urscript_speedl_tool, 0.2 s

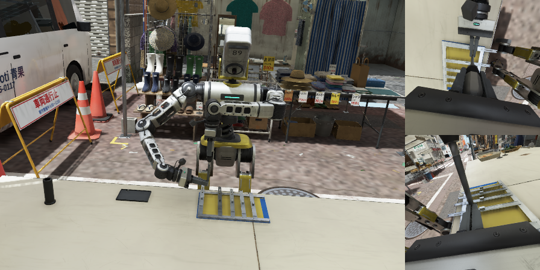R 51 760 1427, 97 24 -2, -2 1 -100, 2. L 63 601 1426, -1 100 0, 14 0 99, 30. Base. Camera 1608, 2 34 94, 100 -5 0

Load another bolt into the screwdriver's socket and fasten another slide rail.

speedl(in_tool([0.000, 0.000, 0.000, 0.00, 0.00, 0.00]), a=5) # right
rq_move(216) # right
speedl(in_tool([0.000, 0.000, 0.000, 0.00, 0.00, 0.00]), a=5) # left
rq_move(255) # left
set_base([0.000, 0.000, 0.00])
